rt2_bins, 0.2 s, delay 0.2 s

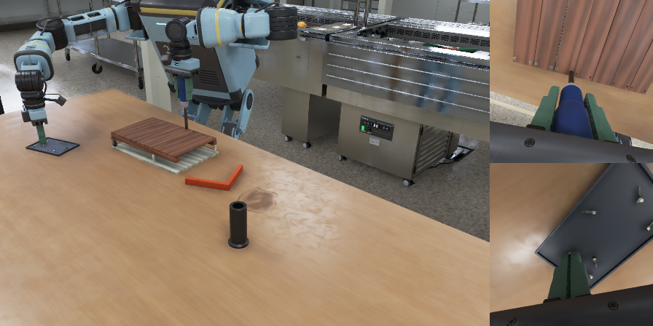R 605 -286 15, 0 0 -100, 58 81 0, 2. L 407 169 177, 0 1 -100, -22 -98 -1, 34. Base. Camera 1590 935 619, -81 -38 -44, -42 91 0

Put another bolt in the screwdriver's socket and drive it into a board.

0 127 128 139 128 128 128 248 128 128 128 128 128 128 208 128 128 128
